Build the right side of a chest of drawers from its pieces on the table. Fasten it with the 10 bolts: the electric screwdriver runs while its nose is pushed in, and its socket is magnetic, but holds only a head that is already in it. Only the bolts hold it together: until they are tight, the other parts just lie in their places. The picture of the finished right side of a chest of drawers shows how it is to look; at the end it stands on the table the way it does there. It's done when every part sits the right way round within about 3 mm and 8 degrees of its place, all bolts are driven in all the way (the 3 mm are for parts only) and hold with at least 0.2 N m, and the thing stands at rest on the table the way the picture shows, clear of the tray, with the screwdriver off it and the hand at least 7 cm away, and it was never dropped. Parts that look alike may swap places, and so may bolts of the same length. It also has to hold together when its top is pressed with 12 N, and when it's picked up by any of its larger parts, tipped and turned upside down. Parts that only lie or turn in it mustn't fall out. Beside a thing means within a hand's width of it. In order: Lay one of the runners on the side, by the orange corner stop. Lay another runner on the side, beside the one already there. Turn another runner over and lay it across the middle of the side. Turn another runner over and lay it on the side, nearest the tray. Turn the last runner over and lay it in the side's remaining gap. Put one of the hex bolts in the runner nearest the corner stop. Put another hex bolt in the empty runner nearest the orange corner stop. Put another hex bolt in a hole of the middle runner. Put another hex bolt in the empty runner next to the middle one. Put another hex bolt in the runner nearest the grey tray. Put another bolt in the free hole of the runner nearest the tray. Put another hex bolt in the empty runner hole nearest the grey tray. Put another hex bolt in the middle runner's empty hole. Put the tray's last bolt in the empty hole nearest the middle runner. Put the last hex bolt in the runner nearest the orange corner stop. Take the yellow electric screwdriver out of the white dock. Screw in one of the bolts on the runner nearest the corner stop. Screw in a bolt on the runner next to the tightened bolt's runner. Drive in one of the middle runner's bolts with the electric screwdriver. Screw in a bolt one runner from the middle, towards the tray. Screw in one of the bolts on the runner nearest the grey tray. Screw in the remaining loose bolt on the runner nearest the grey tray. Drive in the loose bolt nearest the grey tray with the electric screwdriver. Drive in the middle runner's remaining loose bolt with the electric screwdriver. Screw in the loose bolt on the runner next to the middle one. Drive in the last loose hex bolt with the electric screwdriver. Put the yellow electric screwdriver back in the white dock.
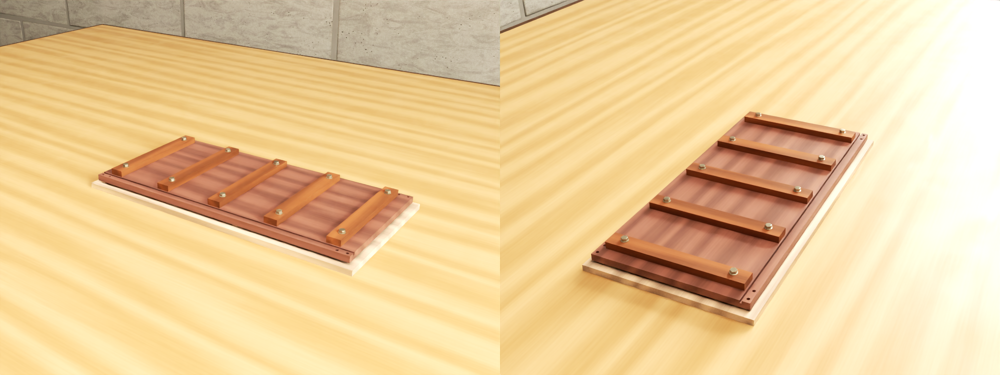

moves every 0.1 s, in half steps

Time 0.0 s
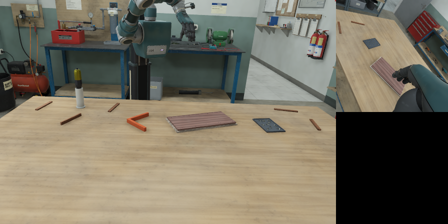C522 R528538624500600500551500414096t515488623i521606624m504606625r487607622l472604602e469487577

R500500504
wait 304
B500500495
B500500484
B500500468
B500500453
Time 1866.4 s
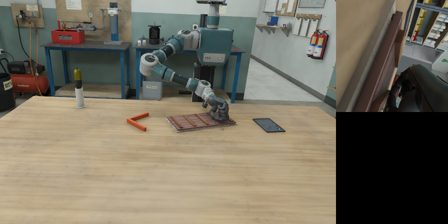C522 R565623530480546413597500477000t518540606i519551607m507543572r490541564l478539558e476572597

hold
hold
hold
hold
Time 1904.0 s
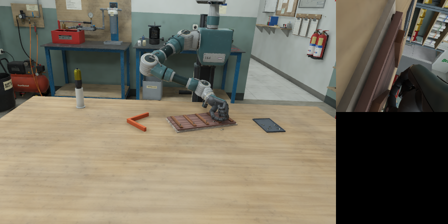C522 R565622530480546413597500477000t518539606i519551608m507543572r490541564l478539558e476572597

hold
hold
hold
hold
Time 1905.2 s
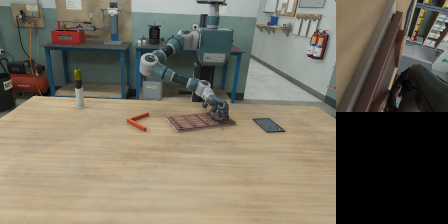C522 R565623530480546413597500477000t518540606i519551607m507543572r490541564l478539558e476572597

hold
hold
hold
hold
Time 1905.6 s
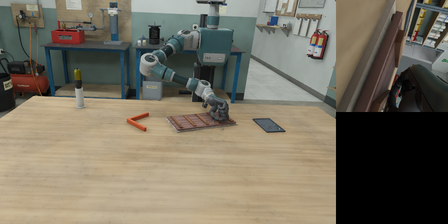C522 R565623530480546413597500477000t518540606i519551607m507543572r490541564l478539558e476572597

hold
hold
hold
hold
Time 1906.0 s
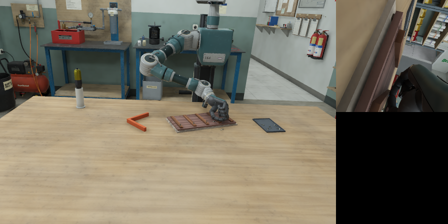C522 R565623530480546413597500477000t518540606i519551607m507543572r490541564l478539558e476572597

hold
hold
hold
hold
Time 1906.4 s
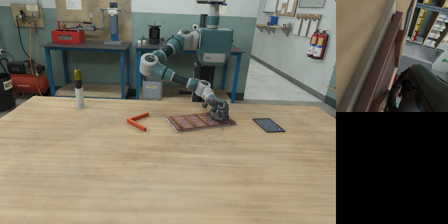C522 R565623530480546413597500477000t518540606i519551607m507543572r490541564l478539558e476572597

hold
hold
hold
hold
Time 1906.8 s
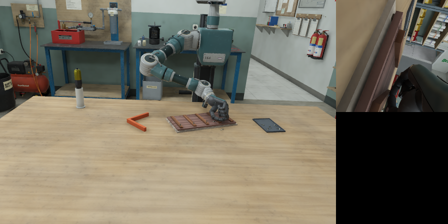C522 R565623530480546413597500477000t518539606i519551608m507543572r490541564l478539558e476572597

hold
hold
hold
hold
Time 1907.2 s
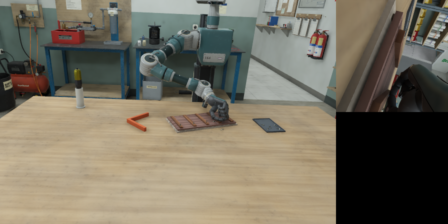C522 R565623530480546413597500477000t518540606i519551608m507543572r490541564l478539558e476572597

hold
hold
hold
hold
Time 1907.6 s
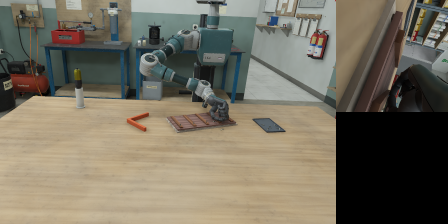C522 R565622530480546413597500477000t518540606i519551608m507543572r490541564l478539558e476572597

hold
hold
hold
hold
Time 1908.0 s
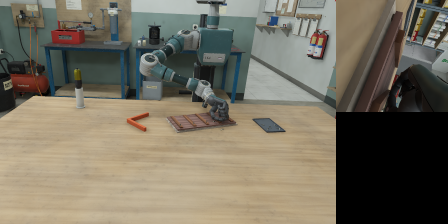C522 R565623530480546413597500477000t518540606i519551607m507543571r490541564l478539558e476572597

hold
hold
hold
hold
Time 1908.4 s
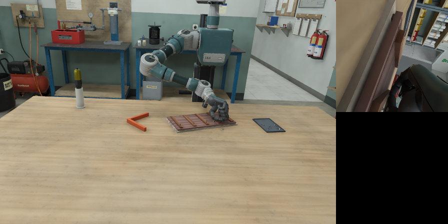C522 R565622530480546413597500477000t518539606i519551608m507543572r490541564l478539558e476572597

hold
hold
hold
hold
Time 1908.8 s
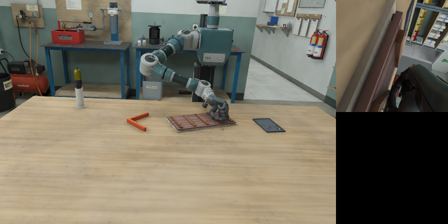C522 R565622530480546413597500477000t518539606i519551608m507543572r490541564l478539558e476572597

hold
hold
hold
hold
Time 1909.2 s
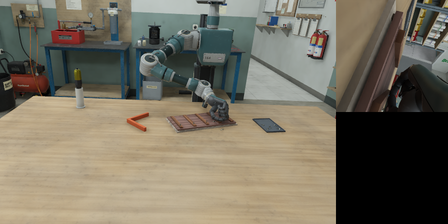C522 R565623530480546413597500477000t518540606i519551607m507543571r490541564l478539558e476572597

hold
hold
hold
hold
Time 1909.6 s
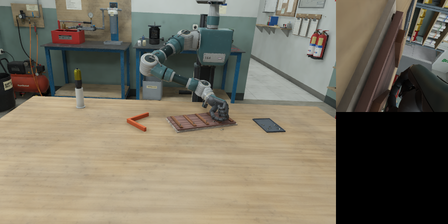C522 R565623530480546413597500477000t518540606i519551607m507543571r490541564l478539558e476572597

hold
hold
hold
hold
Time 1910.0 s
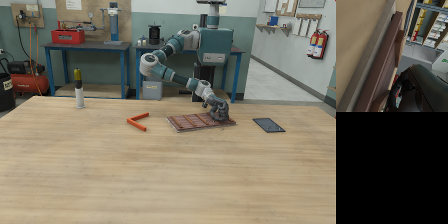C522 R565623530480546413597500477000t518540606i519551607m507543571r490541564l478539558e476572597

hold
hold
hold
hold
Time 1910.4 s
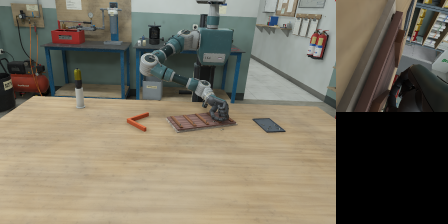C522 R565622530480546413597500477000t518540606i519551608m507543572r490541564l478539558e476572597

hold
hold
hold
hold
hold
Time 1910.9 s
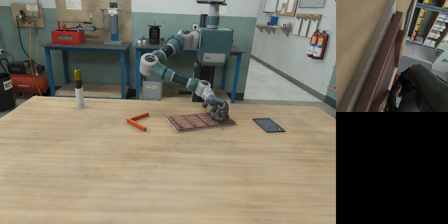C522 R565623530480546413597500477000t518539606i519551608m507543572r490541564l478539558e476572597

hold
hold
hold
hold
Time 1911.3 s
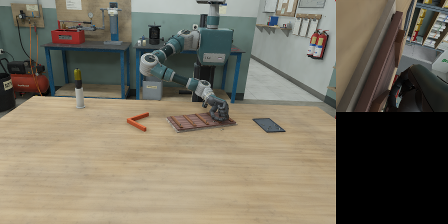C522 R565623530480546413597500477000t518540606i519551607m507543571r490541564l478539558e476572597

hold
hold
hold
hold
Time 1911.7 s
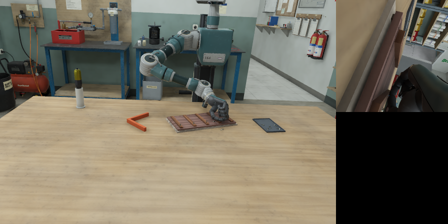C522 R565622530480546413597500477000t518540606i519551608m507543572r490541564l478539558e476572597

hold
hold
hold
hold
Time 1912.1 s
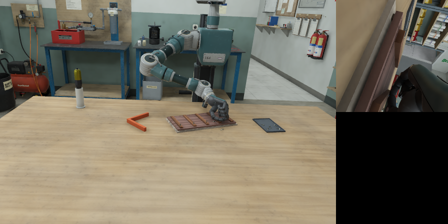C522 R565623530480546413597500477000t518540606i519551607m507543572r490541564l478539558e476572597

hold
hold
hold
hold
hold
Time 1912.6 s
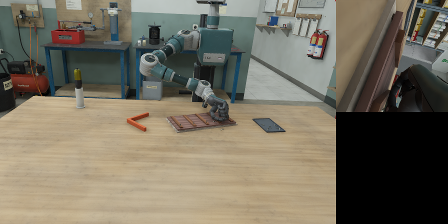C522 R565623530480546413597500477000t518540606i519551607m507543571r490541564l478539558e476572597

hold
hold
hold
hold
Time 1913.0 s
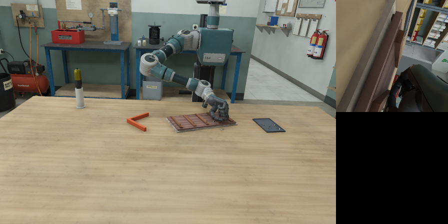C522 R565622530480546413597500477000t518540606i519551608m507543572r490541564l478539558e476572597

hold
hold
hold
hold
